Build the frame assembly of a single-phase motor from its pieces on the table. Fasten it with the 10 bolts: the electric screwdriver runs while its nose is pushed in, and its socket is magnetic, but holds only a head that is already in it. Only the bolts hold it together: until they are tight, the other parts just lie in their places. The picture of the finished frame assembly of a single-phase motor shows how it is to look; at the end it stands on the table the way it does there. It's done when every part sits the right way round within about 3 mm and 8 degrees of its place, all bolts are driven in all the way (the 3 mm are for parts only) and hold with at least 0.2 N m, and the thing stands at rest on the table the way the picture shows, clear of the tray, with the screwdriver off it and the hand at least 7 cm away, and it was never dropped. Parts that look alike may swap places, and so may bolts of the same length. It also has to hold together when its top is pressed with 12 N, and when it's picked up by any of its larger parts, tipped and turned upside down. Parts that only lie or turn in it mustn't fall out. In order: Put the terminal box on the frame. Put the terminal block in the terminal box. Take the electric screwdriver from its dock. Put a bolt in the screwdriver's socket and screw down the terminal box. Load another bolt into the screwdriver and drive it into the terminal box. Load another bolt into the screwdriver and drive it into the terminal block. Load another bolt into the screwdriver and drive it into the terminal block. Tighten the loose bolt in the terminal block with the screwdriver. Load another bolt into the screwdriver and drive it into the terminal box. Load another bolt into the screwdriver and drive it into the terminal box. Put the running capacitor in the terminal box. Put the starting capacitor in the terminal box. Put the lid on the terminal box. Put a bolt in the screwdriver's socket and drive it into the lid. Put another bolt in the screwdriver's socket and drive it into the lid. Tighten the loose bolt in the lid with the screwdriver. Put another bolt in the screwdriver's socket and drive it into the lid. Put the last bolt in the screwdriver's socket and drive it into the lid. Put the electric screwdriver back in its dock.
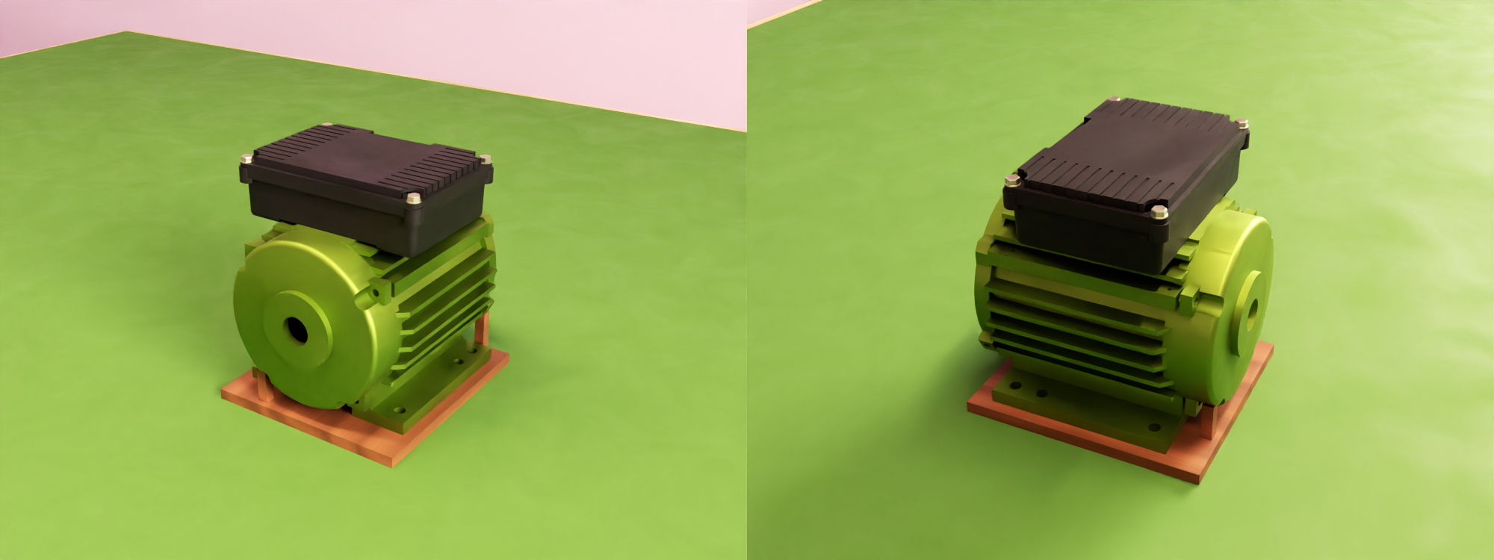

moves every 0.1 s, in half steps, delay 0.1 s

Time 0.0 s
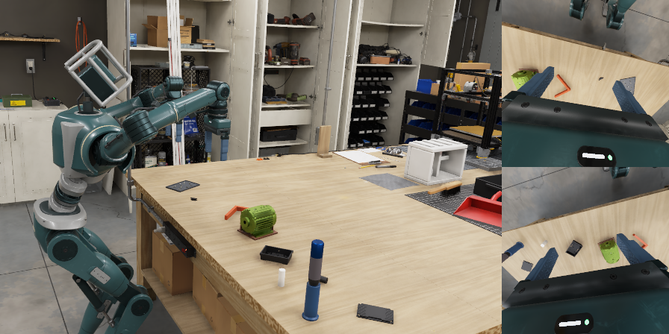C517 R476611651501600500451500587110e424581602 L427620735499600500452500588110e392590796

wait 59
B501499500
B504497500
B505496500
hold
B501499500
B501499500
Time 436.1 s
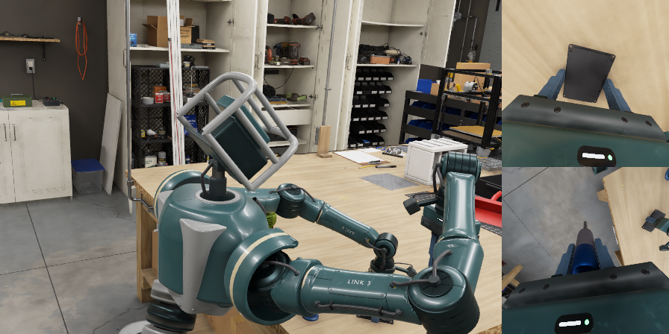C517 R602618473501600500468500595035e577598411 L603704565500600500472500404071e534626588

hold
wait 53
L500498500
L500484500
L500462502
L493436506
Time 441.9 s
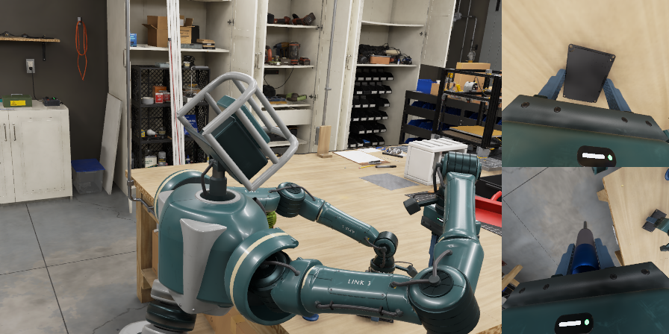C517 R602618473501600500468500595035e577598411 L603700565500600500472500404071e534624589

L482422510
L459426528
L438434545
L426442552
L420446553
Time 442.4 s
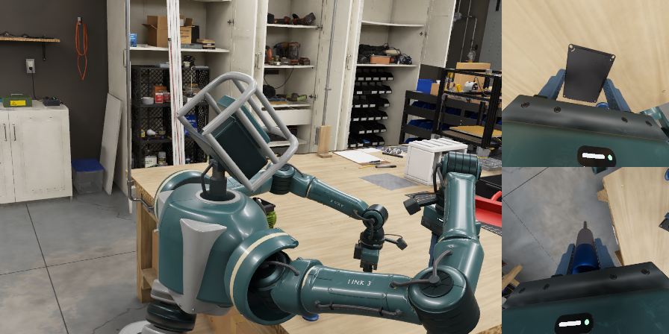C517 R602618473501600500468500595035e577598411 L591682574501600500472501404071e524610605

L416446554e426452570
L414446554
L414448554
L412448557
L414448556
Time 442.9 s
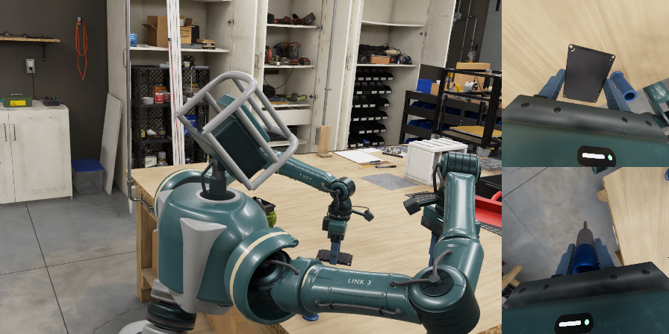C517 R602618473501600500468500595035e577598410 L566666590501600500472501404071e502600623

L416448556
L419444557
L421442559
L423444556
L418448555e407496513
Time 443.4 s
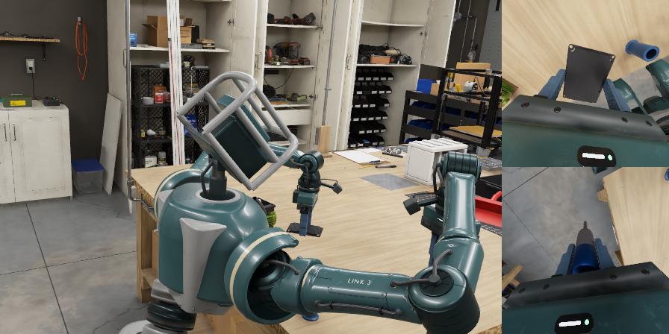C517 R602618473501600500468500595035e577598410 L545651605501600500472500404071e476598631

L416448554
L416446554
L422448553
L431452548
L447464537
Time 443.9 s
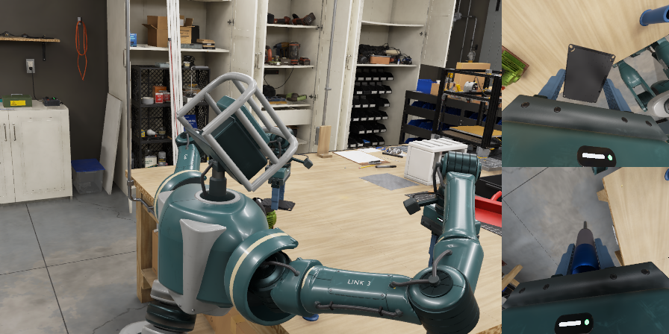C517 R602618473501600500468500595035e577598411 L526639617501600500472500404071e454601633

L461474527
L477486517
L488492509
hold
hold
